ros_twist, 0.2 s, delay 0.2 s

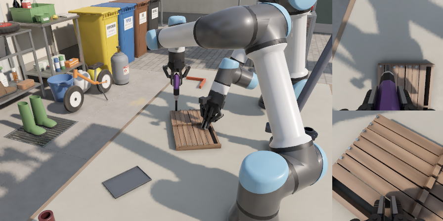R 323 -17 813, 22 38 -90, 87 -50 0, 9. L 508 -135 948, 1 -1 -100, -90 -44 -1, 28. Camera 72 1046 1454, 34 -82 -47, -93 -38 -2

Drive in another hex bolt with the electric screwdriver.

right_twist: {linear: {x: 0.000, y: 0.000, z: 0.000}, angular: {x: 0.00, y: 0.00, z: 0.00}}
right_gripper: {position: 0.010}
left_twist: {linear: {x: 0.001, y: 0.004, z: 0.032}, angular: {x: 0.00, y: 0.00, z: 0.00}}
left_gripper: {position: 0.018}
